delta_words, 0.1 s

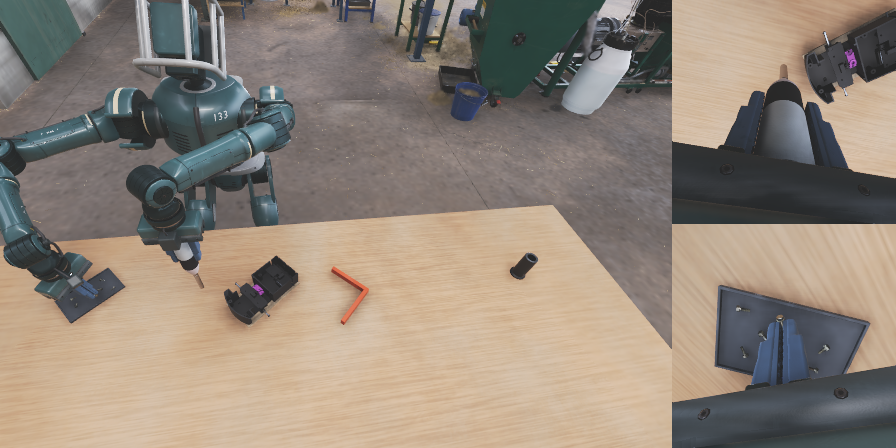R -623 828 430, 13 99 5, -23 8 -97, 2. L -298 607 416, 0 100 1, 99 0 15, 37. Base. Camera 863, 5 75 65, 100 -6 0

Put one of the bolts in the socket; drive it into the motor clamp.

R right 37 up 4 near 2 tipaway 2 ccw 3 tipright 8 close 1 L up 1 close 37
